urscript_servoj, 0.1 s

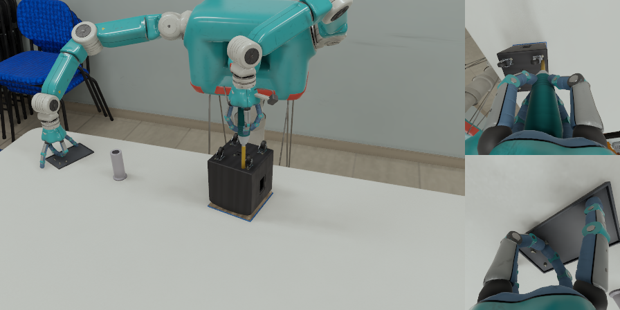R joints 20 84 -52 72 -84 57 99, 330 -658 769, 0 0 -100, 33 94 0, 0, tips 0 -5 111, 82 0 119, 0 6 111, -77 0 122. L joints 123 29 -118 73 -43 68 71, 512 69 1068, 1 0 -100, 93 38 1, 26, tips 0 20 122, 20 0 122, 0 -20 122, -21 0 122. Torso joints 460. Base. Camera 1589 264 1693, -82 -17 -55, -20 98 -1
servoj([0.3570, 1.4693, -0.9050, 1.2646, -1.4602, 0.9925, 1.7285]) # right
rq_move(255) # right
set_thumb([0.000, -0.005, 0.111]) # right
set_index([0.082, 0.000, 0.119]) # right
set_middle([0.000, 0.006, 0.111]) # right
set_ring([-0.077, 0.000, 0.122]) # right
servoj([2.1521, 0.5051, -2.0582, 1.2771, -0.7445, 1.1946, 1.2373]) # left
rq_move(202) # left
set_thumb([0.000, 0.020, 0.122]) # left
set_index([0.020, 0.000, 0.122]) # left
set_middle([0.000, -0.020, 0.122]) # left
set_ring([-0.021, 0.000, 0.122]) # left
set_torso([0.460])
set_base([0.000, 0.000, 0.0000])

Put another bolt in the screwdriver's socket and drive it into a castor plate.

servoj([0.3574, 1.4674, -0.9053, 1.2628, -1.4615, 0.9911, 1.7283]) # right
set_thumb([0.000, 0.002, 0.105]) # right
set_index([0.079, 0.000, 0.121]) # right
set_middle([0.000, -0.005, 0.103]) # right
set_ring([-0.076, 0.000, 0.122]) # right
servoj([2.1451, 0.5008, -2.0606, 1.2759, -0.7459, 1.1920, 1.2361]) # left
rq_move(232) # left
set_thumb([0.001, -0.010, 0.101]) # left
set_index([-0.022, 0.003, 0.085]) # left
set_middle([0.002, 0.020, 0.091]) # left
set_ring([0.019, 0.003, 0.089]) # left
set_base([0.000, 0.000, -0.0005])
